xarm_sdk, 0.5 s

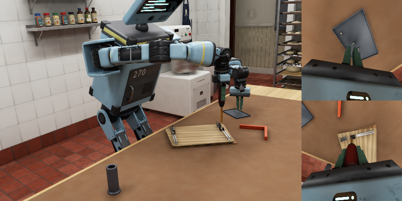R 542 64 948, 0 1 -100, 69 -72 -1, 30. L 493 382 797, 0 0 -100, -95 -30 0, 7. Base. Camera 1174 -1157 1352, -64 71 -29, 75 65 -6
right.set_servo_cartesian([541.7, 64.4, 948.0, -179.6, -0.7, 44.0])
right.set_gripper_position(235)
left.set_servo_cartesian([493.3, 381.8, 796.8, -179.8, -0.1, -72.4])
left.set_gripper_position(55)
base.move(0.0, 0.0, 0.0)

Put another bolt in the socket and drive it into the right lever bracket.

right.set_servo_cartesian([541.6, 64.4, 948.9, -179.6, -0.7, 44.0])
right.set_gripper_position(3)
left.set_servo_cartesian([485.3, 376.6, 797.3, -179.8, -0.1, -72.4])
left.set_gripper_position(93)
base.move(0.0, 0.1, 0.0)
